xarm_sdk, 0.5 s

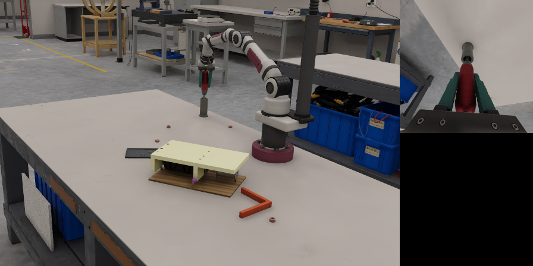R -87 -606 164, -17 -30 -94, 87 -50 0, 33. Camera 1306 1280 699, -56 -77 -32, -81 58 4
arm.set_servo_cartesian([-87.3, -606.4, 163.7, 179.8, 19.9, 60.1])
arm.set_gripper_position(355)

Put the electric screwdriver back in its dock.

arm.set_servo_cartesian([-87.3, -606.2, 154.9, 179.9, 20.1, 60.2])
arm.set_gripper_position(4)
